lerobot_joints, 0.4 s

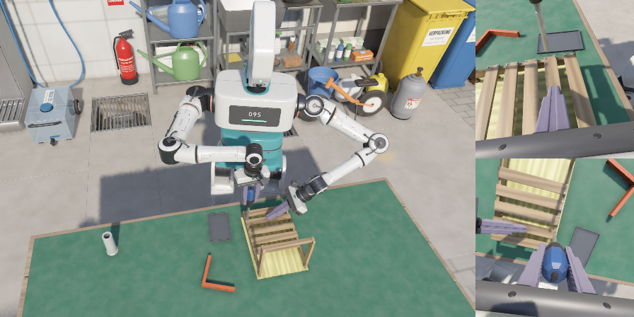R joints 88 14 -86 106 -92 93 71, 368 2 221, 1 0 -100, 35 -94 0, 34. L joints 40 67 -82 122 -103 26 -32, 335 102 72, 17 -70 -69, -97 -25 1, 0. Torso joints 407. Base. Camera 1306 -53 1395, -71 0 -71, -5 100 4
{"right_j1.pos": 87.9, "right_j2.pos": 14.4, "right_j3.pos": -86.4, "right_j4.pos": 106.5, "right_j5.pos": -91.7, "right_j6.pos": 93.5, "right_j7.pos": 71.4, "right_grip.pos": 27, "left_j1.pos": 40.4, "left_j2.pos": 66.8, "left_j3.pos": -82.0, "left_j4.pos": 122.5, "left_j5.pos": -103.5, "left_j6.pos": 26.4, "left_j7.pos": -32.2, "left_grip.pos": 0, "t1.pos": 407.0, "forward.pos": 0.0, "left.pos": 0.0, "turn_left.pos": 0.0}

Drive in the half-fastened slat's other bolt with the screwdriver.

{"right_j1.pos": 87.7, "right_j2.pos": 15.2, "right_j3.pos": -86.4, "right_j4.pos": 109.5, "right_j5.pos": -91.6, "right_j6.pos": 93.5, "right_j7.pos": 73.7, "right_grip.pos": 0, "left_j1.pos": 40.3, "left_j2.pos": 66.5, "left_j3.pos": -82.1, "left_j4.pos": 122.1, "left_j5.pos": -103.8, "left_j6.pos": 26.7, "left_j7.pos": -32.0, "left_grip.pos": 0, "t1.pos": 406.9, "forward.pos": -0.1, "left.pos": 0.0, "turn_left.pos": 0.0}
